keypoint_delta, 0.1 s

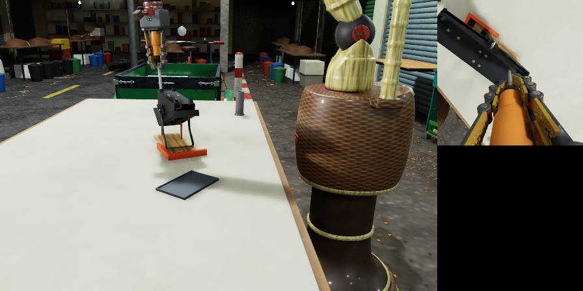R -208 128 1285, 6 100 0, -89 6 45, 25. Base. Camera 400, 0 31 95, 100 -1 0

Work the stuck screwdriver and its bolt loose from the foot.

R499498502485500504518499487
